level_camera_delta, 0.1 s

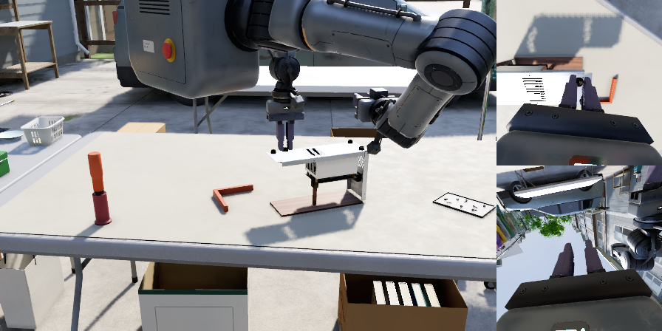R 286 291 1218, -13 0 99, -99 0 -13, 24. L 94 431 1282, 1 100 -8, -99 0 -13, 14. Base. Camera 642, -1 36 93, 100 2 0

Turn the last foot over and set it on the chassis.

R500500500 L492515501508500502486 B500500500
